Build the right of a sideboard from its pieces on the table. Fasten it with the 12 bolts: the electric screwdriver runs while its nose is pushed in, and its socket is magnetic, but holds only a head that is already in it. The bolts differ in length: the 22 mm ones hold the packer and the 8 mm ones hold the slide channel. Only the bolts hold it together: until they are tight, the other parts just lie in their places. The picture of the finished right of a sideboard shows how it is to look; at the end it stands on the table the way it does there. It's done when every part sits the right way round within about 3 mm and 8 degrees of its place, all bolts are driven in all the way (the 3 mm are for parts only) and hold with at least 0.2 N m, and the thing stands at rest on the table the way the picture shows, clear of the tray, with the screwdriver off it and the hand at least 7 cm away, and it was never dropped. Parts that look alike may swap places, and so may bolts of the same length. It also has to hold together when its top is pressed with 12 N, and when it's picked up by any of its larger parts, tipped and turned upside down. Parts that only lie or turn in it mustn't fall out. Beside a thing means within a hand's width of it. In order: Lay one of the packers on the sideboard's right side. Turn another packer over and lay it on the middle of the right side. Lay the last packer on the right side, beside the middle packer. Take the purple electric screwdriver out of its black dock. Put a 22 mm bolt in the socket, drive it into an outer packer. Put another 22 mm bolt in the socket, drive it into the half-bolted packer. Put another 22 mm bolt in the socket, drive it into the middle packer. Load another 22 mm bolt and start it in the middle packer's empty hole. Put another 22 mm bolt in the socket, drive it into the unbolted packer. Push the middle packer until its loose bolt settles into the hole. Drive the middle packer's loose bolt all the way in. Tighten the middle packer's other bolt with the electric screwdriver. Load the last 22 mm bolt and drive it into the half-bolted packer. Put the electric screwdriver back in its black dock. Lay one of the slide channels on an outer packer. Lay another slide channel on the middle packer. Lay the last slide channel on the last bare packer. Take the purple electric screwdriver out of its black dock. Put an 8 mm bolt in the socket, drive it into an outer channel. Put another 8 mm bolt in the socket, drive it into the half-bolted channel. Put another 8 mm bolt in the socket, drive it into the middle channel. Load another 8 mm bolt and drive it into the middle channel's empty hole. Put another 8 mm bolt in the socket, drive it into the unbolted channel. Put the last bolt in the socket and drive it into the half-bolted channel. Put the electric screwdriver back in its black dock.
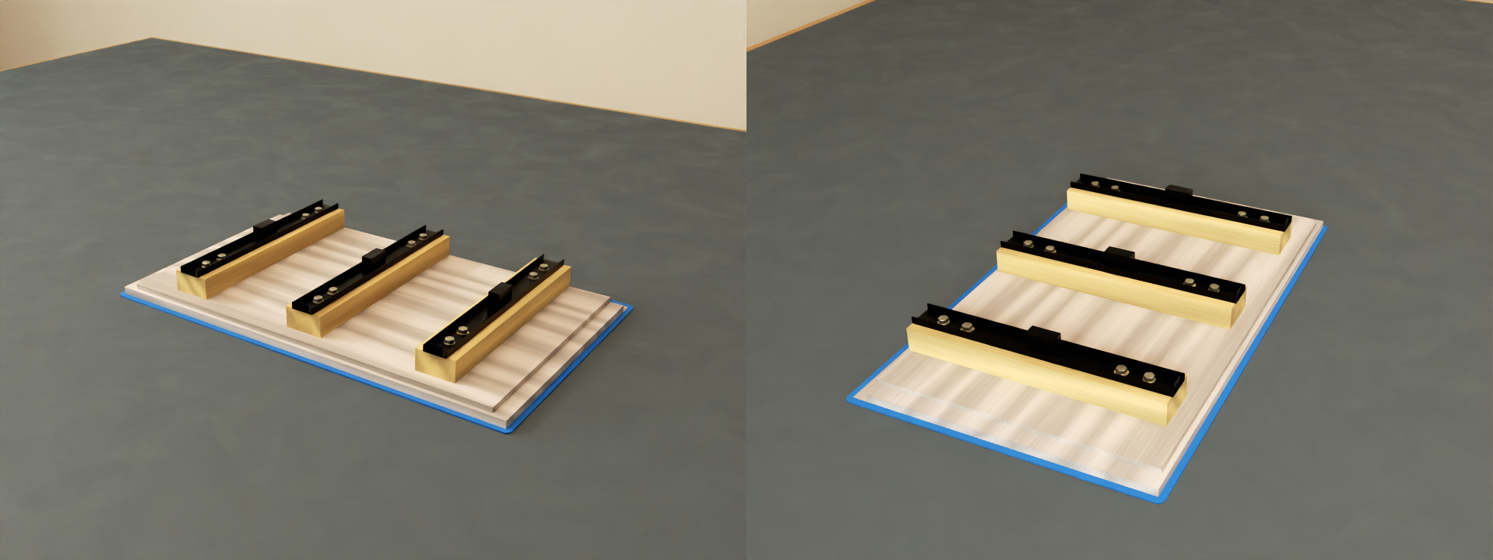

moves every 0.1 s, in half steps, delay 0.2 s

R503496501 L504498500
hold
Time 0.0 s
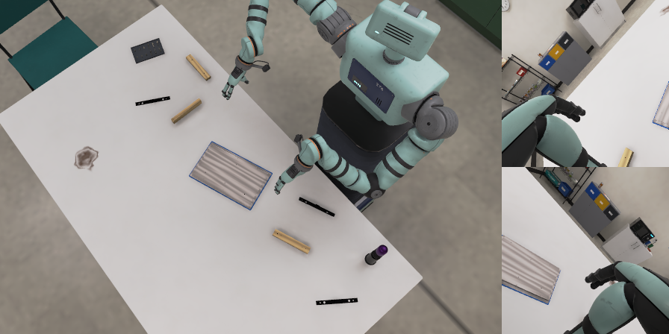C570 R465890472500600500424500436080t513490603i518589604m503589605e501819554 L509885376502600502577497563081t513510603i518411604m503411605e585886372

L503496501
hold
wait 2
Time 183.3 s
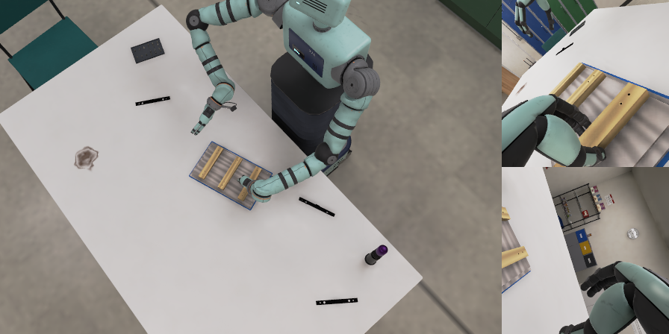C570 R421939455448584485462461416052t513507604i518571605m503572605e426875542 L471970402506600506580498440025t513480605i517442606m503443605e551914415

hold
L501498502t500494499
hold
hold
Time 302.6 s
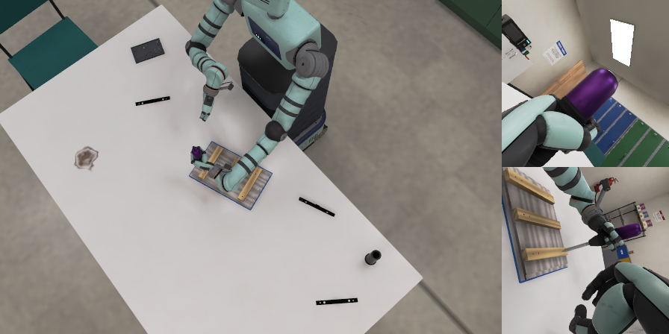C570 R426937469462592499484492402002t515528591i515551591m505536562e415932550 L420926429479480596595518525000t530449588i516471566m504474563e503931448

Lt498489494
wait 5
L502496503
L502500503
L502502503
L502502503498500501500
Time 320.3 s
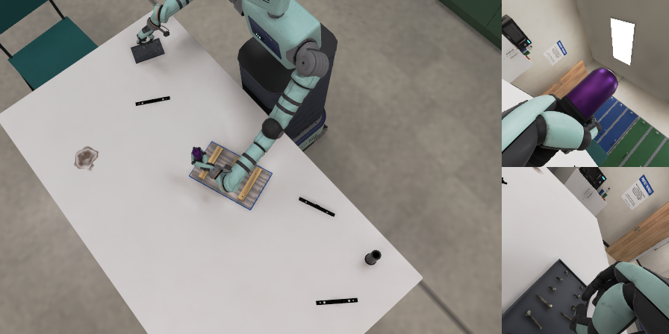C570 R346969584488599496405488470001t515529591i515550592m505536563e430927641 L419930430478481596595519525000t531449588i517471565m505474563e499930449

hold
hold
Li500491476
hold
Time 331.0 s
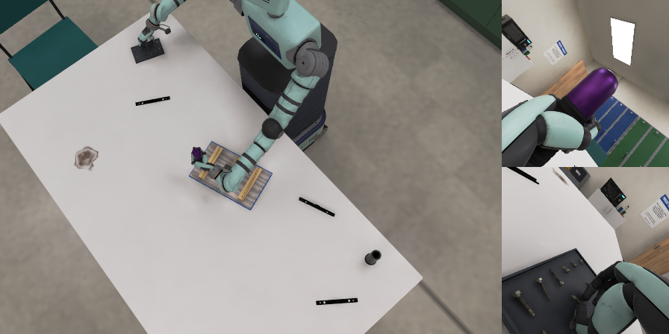C570 R346977584490599494415488448001t515530591i515550592m505536563e427922643 L419930430479481596595519525000t531449588i516471565m505474563e499930449

Rt500502500i500497500
Rt500504500i500495500
Rt500504500i501494500
Rt500504500i501495499
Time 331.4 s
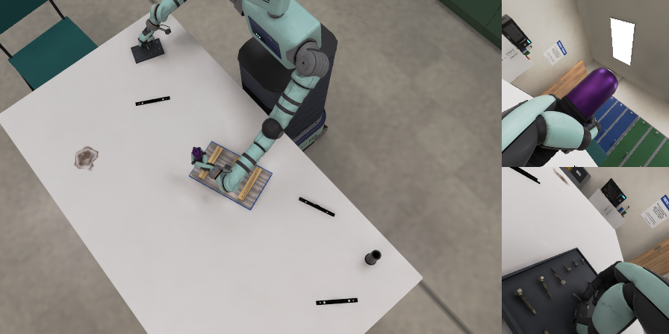C570 R346977584490599495415489448000t515531590i515547592m505536563e427922643 L419930430479481596595519525000t531449588i516471565m505474563e499930449

Rt500504500i500498499
Rt500501499i500498499m500500499
Rt501501498i501497498m500500498
Rm500500497
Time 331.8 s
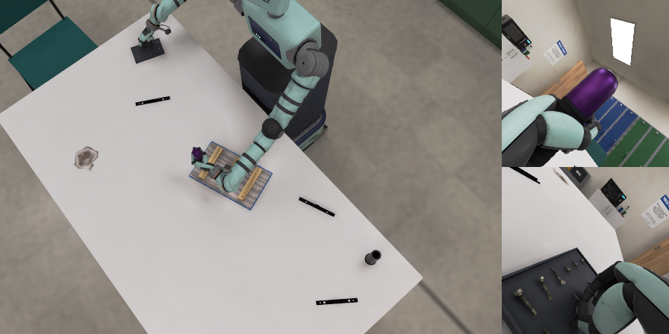C570 R346977584490599494415488448000t514534591i516545592m505536563e427922643 L419930430479481596595519525000t531449588i516471565m505474563e499930449

Rt501502499i501496498m500500497
Rt500503499i500497499m500500497
Rm500500497 Li502491476
hold
Rm500500498 Lt497488492
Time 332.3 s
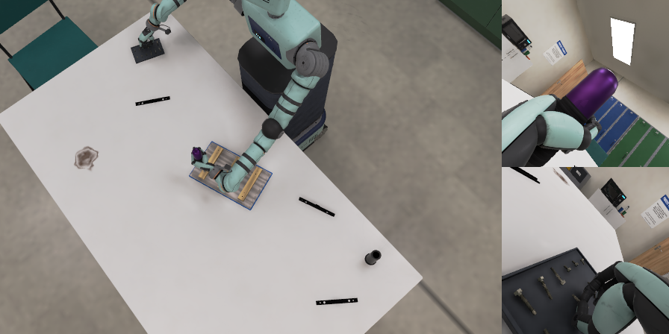C570 R346977584490599494415489448000t515533590i516544591m505536558e427922643 L419930430479481596595519525000t531449588i516471565m505474563e499930449

Rm500501499
Rm500501499 Li501491476
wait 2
R502494499t500502499i500498499 L504502500
R502490496503500498500m500500501
R506480485515496494500 L504500500t498489494
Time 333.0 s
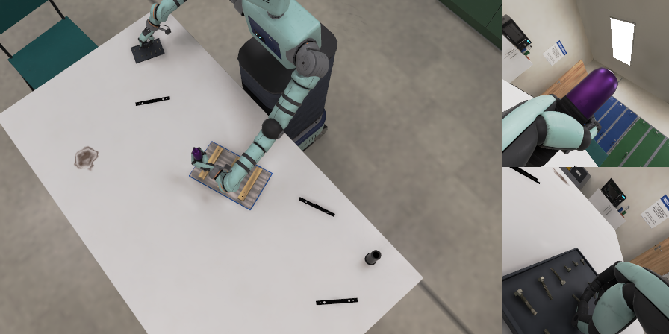C570 R346977584490599495415489448000t515533590i516544592m505537556e427922643 L419930430479481596595519525000t531448587i517471565m505474563e499930449

R512470468526492492500 L504498500
R524468441526486501500m500499501 L504498500
R535470416522478511500 L503496501
R542474403518474515500m500500501 L503494501
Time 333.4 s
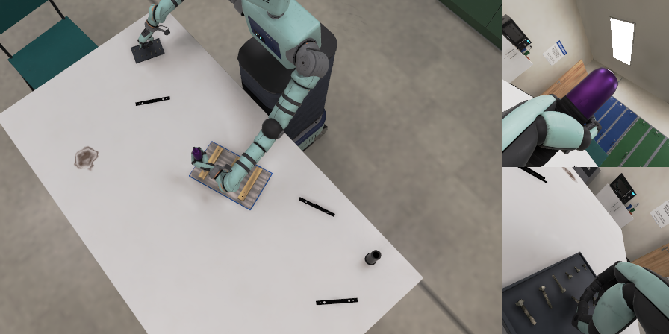C570 R348973580493599507417498444000t515533590i516544592m505537557e421919640 L419930430479481596595519525000t531449588i517471565m505474563e499931449

R543478402515474514500i500499500m500500501e476532454 L504492500500502500500
R543476402515474514500 L505484502
R543472402513474515500m500500501 L505470502i501491476
R544470406512476516500 L502456503
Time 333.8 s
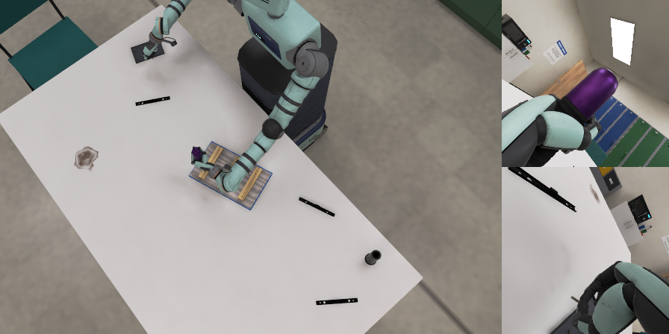C570 R356968559480596519430499429000t515534590i516544592m505537558e416925631 L419929430479481596595518524000t531449588i516471565m505474563e500932450

R545472408510476517500 L499450507500498500500
R543470409508474518500 L493446511500496500500
R542466412506474519500i500498499 L487442514499496498500
R542466412505476520500t500501500 L480436521499494498500
